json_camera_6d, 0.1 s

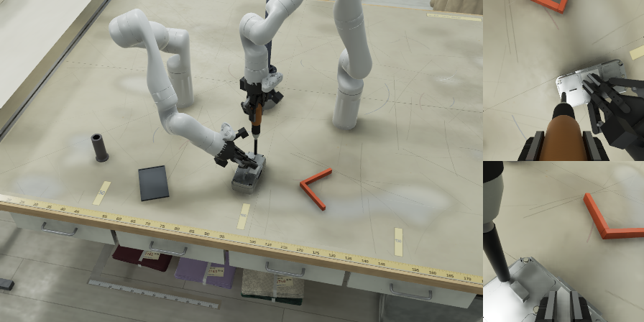R 31 7 1737, 74 39 54, 30 53 -79, 12. L 49 -161 1659, 2 70 72, -60 58 -55, 36. Camera 1328, -1 -69 -72
{"right": {"position": [0.031, 0.007, 1.737], "rotation": [0.598, -0.754, -0.272, 0.302, 0.526, -0.795], "gripper": 0.012}, "left": {"position": [0.049, -0.161, 1.659], "rotation": [0.799, 0.419, -0.432, -0.601, 0.581, -0.548], "gripper": 0.036}}

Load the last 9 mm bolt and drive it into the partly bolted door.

{"right": {"position": [0.030, 0.015, 1.744], "rotation": [0.607, -0.748, -0.268, 0.298, 0.527, -0.796], "gripper": 0.012}, "left": {"position": [0.050, -0.158, 1.663], "rotation": [0.798, 0.419, -0.433, -0.602, 0.584, -0.545], "gripper": 0.000}}
